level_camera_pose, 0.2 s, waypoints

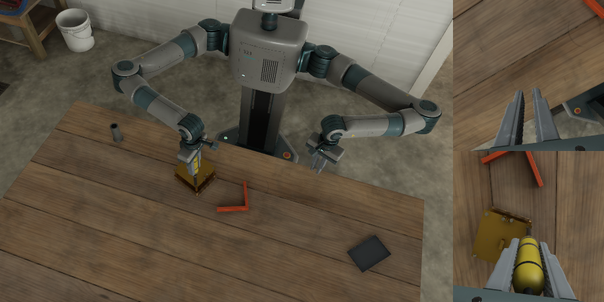R -94 1246 774, 0 100 1, -48 1 -88, 31. L 378 1251 782, 0 100 0, -77 0 64, 14. Base. Camera 1468, 2 82 57, 100 -2 0
R476812444500600501452501412031 L595813445500600500423500564014 B500500500

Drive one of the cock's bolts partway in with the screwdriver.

R477811445500600501452501412000 L595813446
